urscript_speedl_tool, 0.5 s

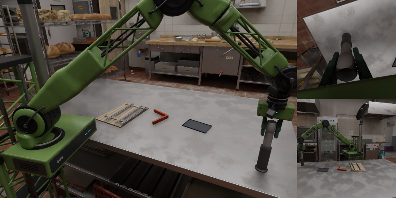R 459 439 662, 0 100 0, -89 0 45, 34. Base. Camera 601, -1 38 93, 100 3 0

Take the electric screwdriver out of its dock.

speedl(in_tool([0.000, -0.001, -0.051, 0.00, 0.00, 0.00]), a=5)
rq_move(231)
set_base([0.000, 0.000, 0.000])
